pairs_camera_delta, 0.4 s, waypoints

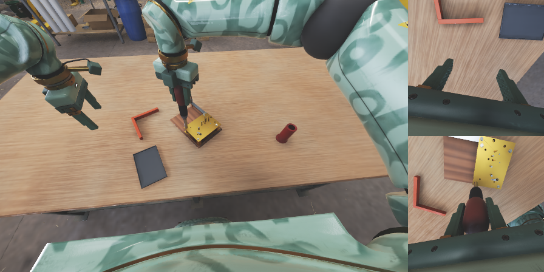R -74 -121 447, -1 54 84, 91 35 -22, 35. L -350 -66 434, 0 54 84, 29 80 -52, 80. Base. Camera 512, 0 -54 -84

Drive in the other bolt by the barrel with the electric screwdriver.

R: position x=+0 y=+3 z=+5 rotation rx=-0.3 ry=-0.1 rz=+0.0 grip=-10 | L: position x=+0 y=+0 z=+1 | base forward=+0 left=+0 turn_left=+0.0
